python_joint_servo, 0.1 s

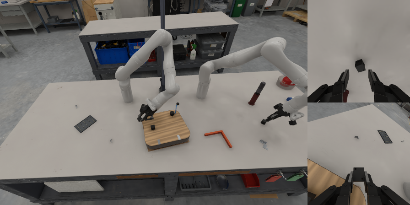R joints 81 49 46 106 6 61 -94, 376 -185 122, 12 -69 -71, -79 -50 35, 23. L joints -42 52 6 71 2 71 26, 407 721 79, -24 -8 -97, 32 -95 0, 46. Camera 1043 -77 929, -71 -2 -71, 2 100 -5
right.servo_j([1.413, 0.852, 0.795, 1.842, 0.104, 1.069, -1.636])
right.gripper.move(0.023)
left.servo_j([-0.733, 0.899, 0.096, 1.244, 0.040, 1.235, 0.452])
left.gripper.move(0.046)

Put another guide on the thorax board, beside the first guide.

right.servo_j([1.497, 0.895, 0.856, 1.757, 0.019, 1.167, -1.849])
right.gripper.move(0.015)
